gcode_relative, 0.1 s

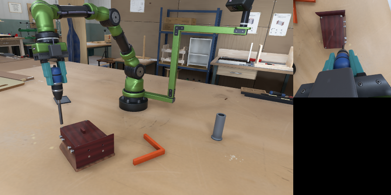R 487 -28 261, 6 21 -98, 96 -28 0, 36. Camera 928 512 450, -85 -39 -35, -44 90 5

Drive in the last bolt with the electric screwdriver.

G91 G1 X5.6 Y15.0 Z1.3 A0.0 B0.0 C0.0 S26.1
